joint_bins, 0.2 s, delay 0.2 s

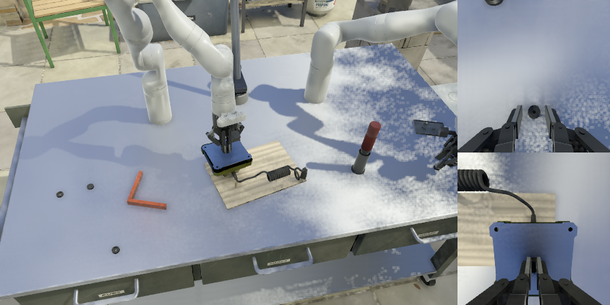R joints -5 33 -56 118 46 45 -66, 390 -121 132, 13 2 -99, 21 -98 0, 7. L joints -43 62 -15 57 5 80 152, 523 625 49, -17 -30 -94, -86 50 0, 36. Camera 1248 -285 1064, -66 13 -74, 20 98 0

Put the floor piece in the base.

128 129 128 128 127 129 129 0 128 128 128 128 128 128 128 108
